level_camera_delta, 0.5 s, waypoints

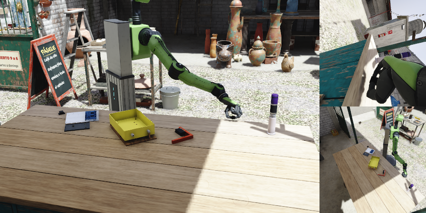R 422 810 1821, -12 76 -64, 90 -19 -40, 7, tips 18 31 106, 18 61 108, 6 45 63, -10 43 56. Base. Camera 1590, -1 37 93, 100 3 0

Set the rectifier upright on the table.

R531498549521524474493t500507496i501489494m500500500r500500500 B500500500
